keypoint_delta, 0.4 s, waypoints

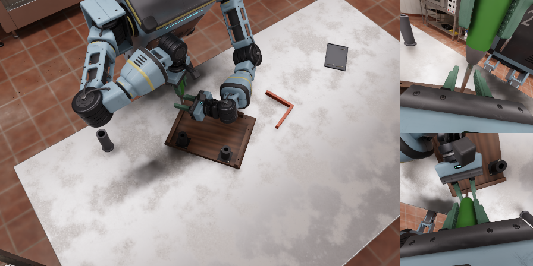R -62 1014 750, 8 100 -1, -42 3 -91, 33. L -70 1114 756, -87 30 40, 41 -3 91, 35. Base. Camera 1961, 1 88 48, 100 -1 0

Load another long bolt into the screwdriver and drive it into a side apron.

R501499500486501471514500530 L498501501485500468514498532 B500500500
